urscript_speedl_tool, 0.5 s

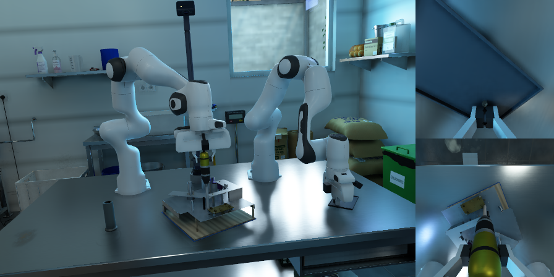R -31 298 1085, 1 100 -6, -100 1 -10, 35. L 514 556 1220, 0 100 0, 6 0 -100, 3. Camera 572, -1 20 98, 100 6 0

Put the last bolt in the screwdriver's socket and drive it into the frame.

speedl(in_tool([0.000, 0.000, 0.000, 0.00, 0.00, 0.00]), a=5) # right
rq_move(177) # right
speedl(in_tool([0.000, 0.000, 0.000, 0.00, 0.00, 0.00]), a=5) # left
rq_move(238) # left
